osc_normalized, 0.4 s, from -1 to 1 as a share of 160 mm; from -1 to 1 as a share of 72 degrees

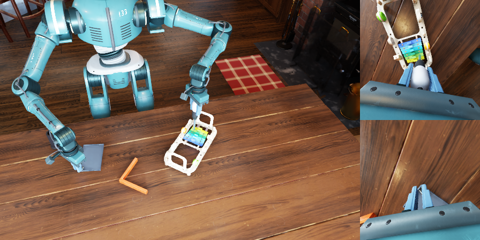R 523 -242 33, -1 0 -100, -77 -64 1, 11. L 439 309 174, 0 0 -100, -95 -31 0, 34. Base. Camera 1309 -23 1074, -66 20 -72, 26 96 2

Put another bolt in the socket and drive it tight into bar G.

[0.000, 0.000, 0.000, 0.000, 0.000, 0.000, 0.80, 0.006, -0.002, -0.018, 0.000, 0.000, 0.000, 1.00, 0.000, 0.000, 0.000]
